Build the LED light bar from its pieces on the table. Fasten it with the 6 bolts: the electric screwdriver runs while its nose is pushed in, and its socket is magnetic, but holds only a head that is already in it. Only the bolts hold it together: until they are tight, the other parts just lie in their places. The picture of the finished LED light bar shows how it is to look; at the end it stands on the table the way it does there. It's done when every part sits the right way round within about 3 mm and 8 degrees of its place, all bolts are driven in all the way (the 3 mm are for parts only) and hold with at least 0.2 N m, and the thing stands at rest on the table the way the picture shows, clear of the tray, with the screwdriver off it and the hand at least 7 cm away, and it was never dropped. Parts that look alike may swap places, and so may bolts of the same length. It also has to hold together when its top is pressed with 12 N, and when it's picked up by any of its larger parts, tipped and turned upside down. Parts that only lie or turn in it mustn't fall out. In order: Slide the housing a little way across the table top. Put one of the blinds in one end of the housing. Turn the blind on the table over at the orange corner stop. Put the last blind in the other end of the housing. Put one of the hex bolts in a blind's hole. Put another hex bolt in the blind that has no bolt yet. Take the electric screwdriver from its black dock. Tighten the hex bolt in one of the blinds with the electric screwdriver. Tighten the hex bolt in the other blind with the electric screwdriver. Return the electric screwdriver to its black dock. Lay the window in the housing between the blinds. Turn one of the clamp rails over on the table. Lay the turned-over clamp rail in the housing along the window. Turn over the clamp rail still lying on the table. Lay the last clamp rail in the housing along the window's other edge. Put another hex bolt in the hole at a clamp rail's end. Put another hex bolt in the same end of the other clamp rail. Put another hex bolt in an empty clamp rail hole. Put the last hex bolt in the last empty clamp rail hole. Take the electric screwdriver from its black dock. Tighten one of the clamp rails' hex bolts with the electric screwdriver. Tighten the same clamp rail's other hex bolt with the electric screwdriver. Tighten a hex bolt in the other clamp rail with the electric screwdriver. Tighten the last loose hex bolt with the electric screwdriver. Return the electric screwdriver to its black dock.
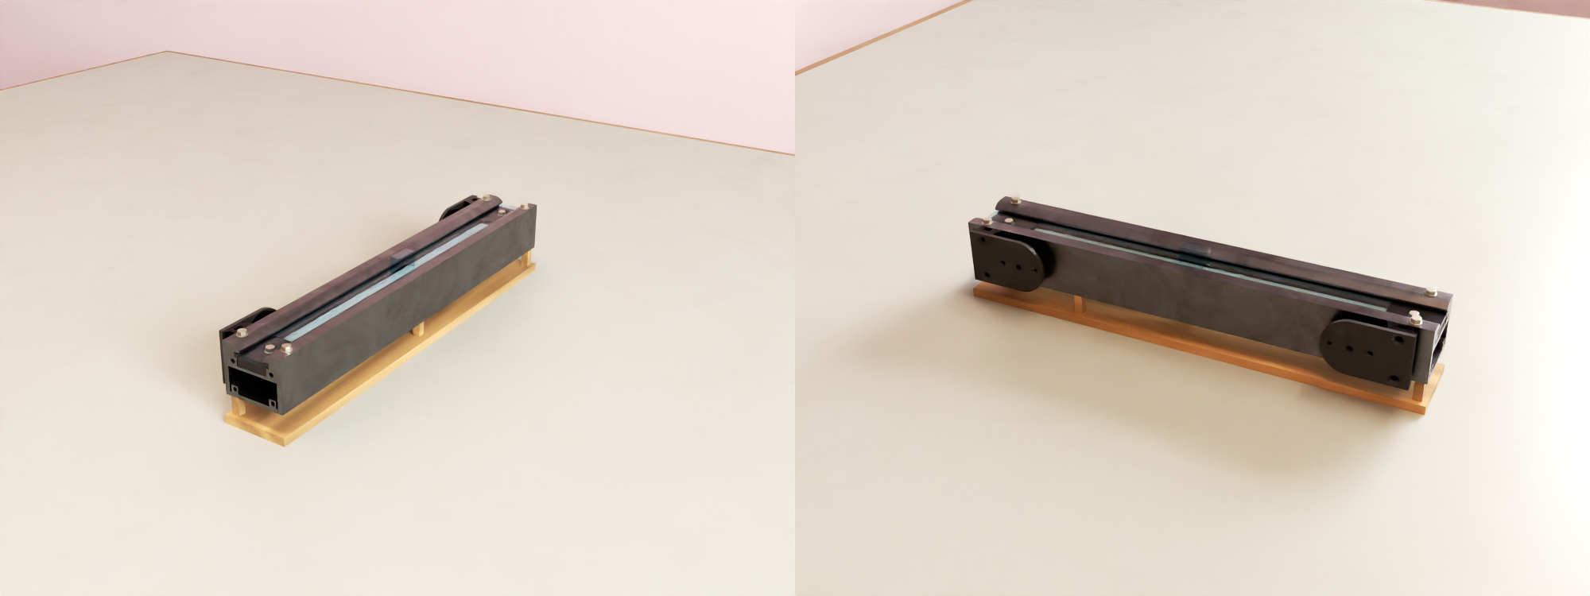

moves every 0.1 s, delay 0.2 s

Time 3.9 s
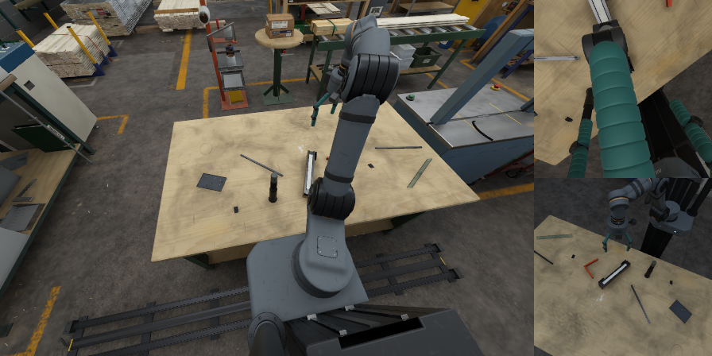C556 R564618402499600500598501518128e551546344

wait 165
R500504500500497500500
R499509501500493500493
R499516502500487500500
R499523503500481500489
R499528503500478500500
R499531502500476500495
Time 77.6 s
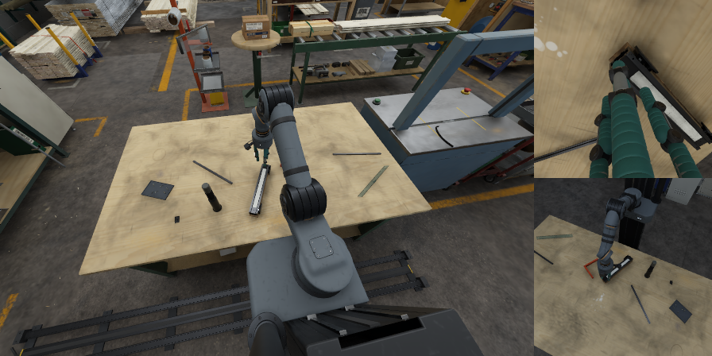C556 R493688411500600500598501480045e505574369

B500544500
B500535500
B500519499
hold
hold
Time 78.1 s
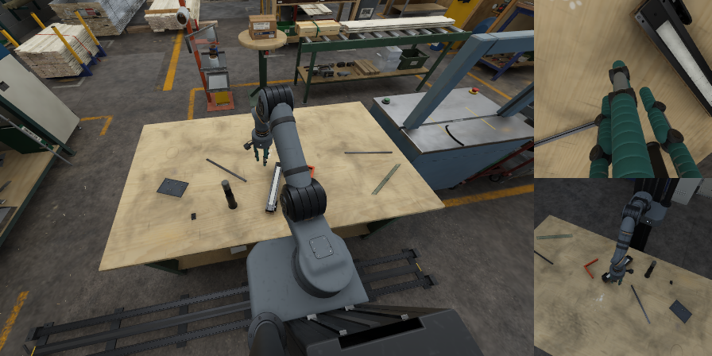C556 R494688411500600501598500480045e507574369

hold
hold
hold
hold
hold
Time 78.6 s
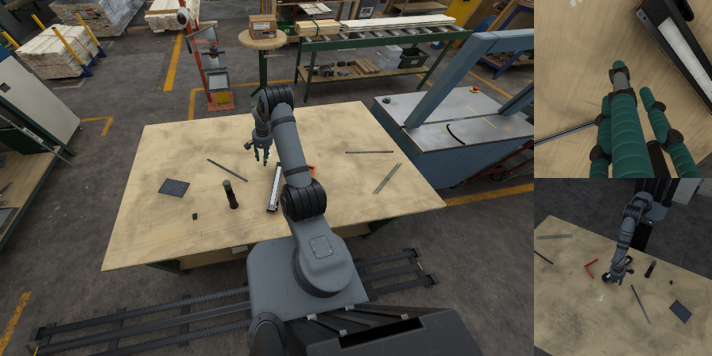C556 R494688411500600500598500480045e506574369

hold
hold
hold
hold
hold
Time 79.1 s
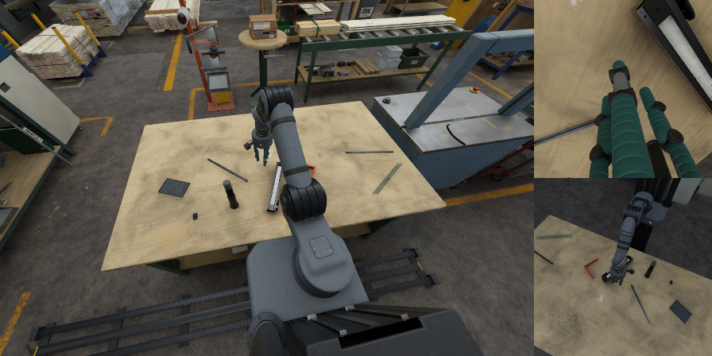C556 R494688411500600500598500480045e506574369

hold
R496500499
R488500499
R475500498
R463501496
R456501495
R451500494
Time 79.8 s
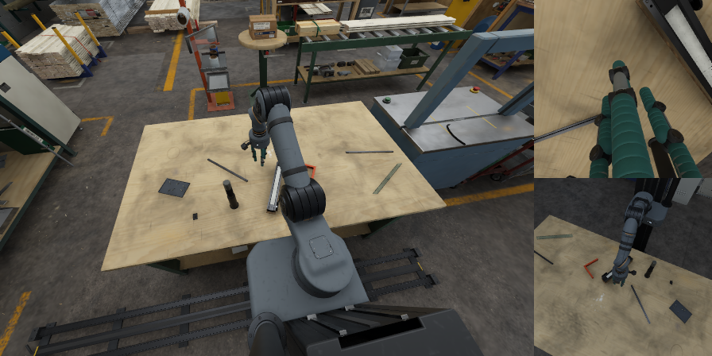C556 R488688411500600500598500480045e502575368

R451500495
R450500494
R450500491499500501504
R450501487
R454502480
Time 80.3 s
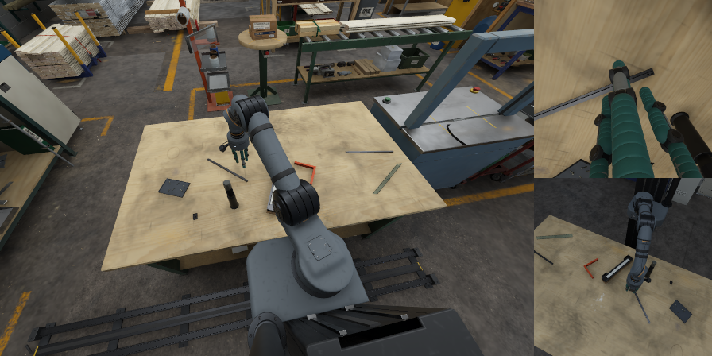C556 R463688407500600500598500480045e486581364

R459502471
R466502464
R472502459
R475502457500500500505
R476502456
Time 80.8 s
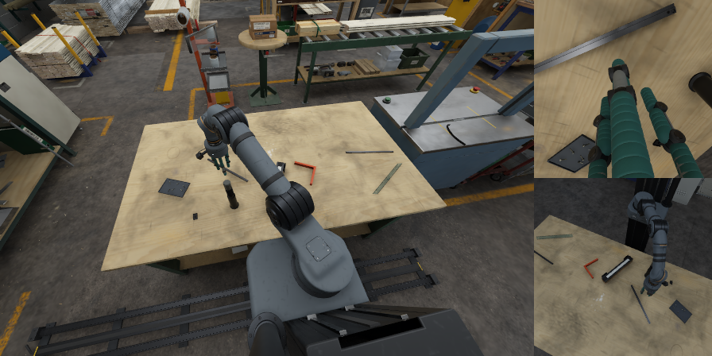C556 R441689396500600499598500480049e471584356

R476503454500500500507
R476503455
R476503455
R476504456499500500503
R476504456499500500505
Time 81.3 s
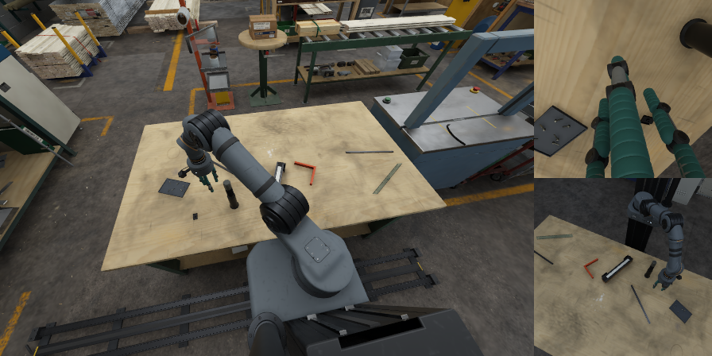C556 R427691372500600500598500480056e460578342

R477504456
R478504458500500500503
R479506461
R484510470
R491513485
